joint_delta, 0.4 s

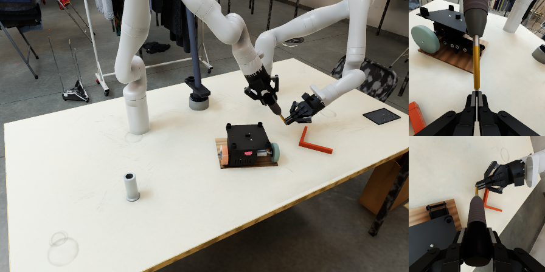R joints 17 24 -32 107 -3 25 103, 410 79 224, 17 49 -86, 53 69 50, 33. L joints -42 58 -28 110 -28 53 131, 387 239 65, -20 -81 -54, -97 9 22, 2. Camera 1190 -627 787, -71 39 -59, 48 88 1

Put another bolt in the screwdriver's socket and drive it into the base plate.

R502502500507500486499490 L589395530522536460410498
